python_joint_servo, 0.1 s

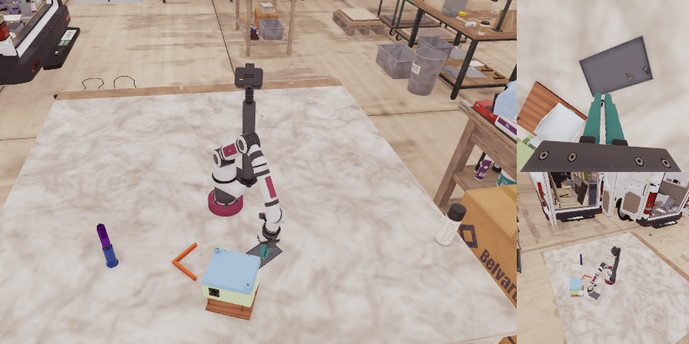R joints -65 41 99 -22 54 4, 191 350 63, 5 -14 -99, -79 60 -12, 6. Camera 1042 869 1292, -65 -43 -63, -57 82 3
arm.servo_j([-1.134, 0.711, 1.727, -0.391, 0.941, 0.073])
arm.gripper.move(0.006)

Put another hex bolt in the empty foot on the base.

arm.servo_j([-1.159, 0.738, 1.627, -0.505, 1.075, -0.051])
arm.gripper.move(0.000)
